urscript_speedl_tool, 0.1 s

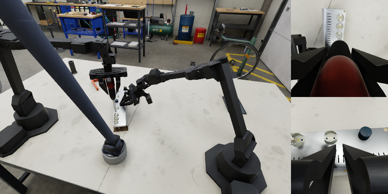R -124 518 618, -70 71 -9, -13 -1 99, 9. L -147 381 541, 2 100 -1, -99 2 -14, 34. Camera 571, 0 60 80, 100 -1 0

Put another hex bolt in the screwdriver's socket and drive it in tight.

speedl(in_tool([0.048, -0.003, -0.056, -0.03, 0.05, -0.10]), a=5) # right
rq_move(200) # right
speedl(in_tool([0.000, 0.000, 0.000, 0.00, 0.00, 0.00]), a=5) # left
rq_move(164) # left
